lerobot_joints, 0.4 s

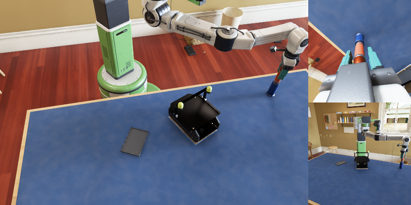R joints -11 86 -85 53 85 -91 32, 917 363 922, -2 2 -100, 53 -85 -2, 50. Torso joints 366. Base. Camera 1194 -802 1819, -49 44 -75, 67 74 0
{"j1.pos": -11.1, "j2.pos": 85.8, "j3.pos": -84.7, "j4.pos": 53.4, "j5.pos": 84.7, "j6.pos": -91.3, "j7.pos": 32.4, "grip.pos": 53, "t1.pos": 365.6, "forward.pos": 0.0, "left.pos": 0.0, "turn_left.pos": 0.0}

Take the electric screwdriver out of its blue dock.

{"j1.pos": -11.1, "j2.pos": 85.8, "j3.pos": -84.7, "j4.pos": 53.4, "j5.pos": 84.7, "j6.pos": -91.2, "j7.pos": 32.3, "grip.pos": 9, "t1.pos": 365.6, "forward.pos": 0.0, "left.pos": -0.2, "turn_left.pos": 0.0}
